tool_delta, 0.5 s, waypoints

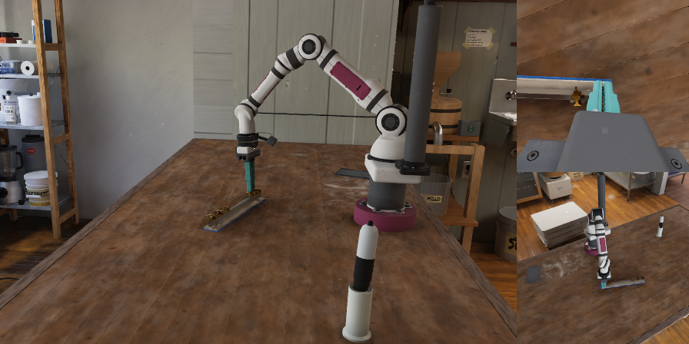R -13 432 1457, 8 100 -2, 46 -2 89, 2. Camera 470, 1 25 97, 100 -2 0

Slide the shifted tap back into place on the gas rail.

R499500500500499500498
